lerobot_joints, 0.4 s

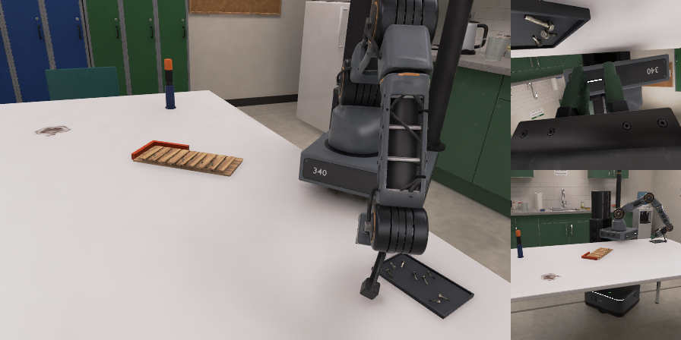R joints -22 54 95 6 86 4, 357 140 59, -79 -21 -58, 26 -97 0, 21. Torso joints 480. Base. Camera 1028 218 469, -81 -43 -41, -48 88 3
{"j1.pos": -22.0, "j2.pos": 54.3, "j3.pos": 94.6, "j4.pos": 5.6, "j5.pos": 85.8, "j6.pos": 3.8, "grip.pos": 22, "t1.pos": 479.9, "forward.pos": 0.0, "left.pos": 0.0, "turn_left.pos": 0.0}

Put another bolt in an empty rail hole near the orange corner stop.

{"j1.pos": -28.8, "j2.pos": 63.1, "j3.pos": 81.6, "j4.pos": 1.2, "j5.pos": 95.3, "j6.pos": 0.7, "grip.pos": 22, "t1.pos": 479.9, "forward.pos": 0.2, "left.pos": 0.0, "turn_left.pos": 0.0}
